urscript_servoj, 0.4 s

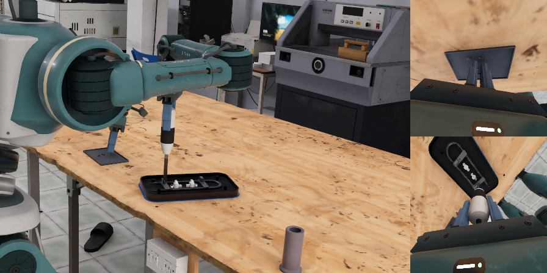R joints 95 16 -90 97 -85 91 -49, 420 1 196, 0 1 -100, -77 -64 0, 37. L joints 93 51 -121 89 95 -71 -172, 451 335 29, -16 9 -98, -47 -88 0, 8. Torso joints 361. Base. Camera -485 -1133 592, 65 71 -28, 75 -66 6
servoj([1.6505, 0.2713, -1.5767, 1.6845, -1.4910, 1.5796, -0.8493]) # right
rq_move(169) # right
servoj([1.6263, 0.8833, -2.1185, 1.5465, 1.6516, -1.2429, -3.0017]) # left
rq_move(237) # left
set_torso([0.361])
set_base([0.000, 0.000, 0.0000])

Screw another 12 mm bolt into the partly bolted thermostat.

servoj([1.6703, 0.2711, -1.5726, 1.6866, -1.4746, 1.5866, -0.8469]) # right
rq_move(255) # right
servoj([1.5850, 0.9080, -2.0321, 1.5586, 1.6102, -1.2953, -3.0093]) # left
rq_move(234) # left
set_torso([0.354])
set_base([0.000, 0.000, -0.0001])
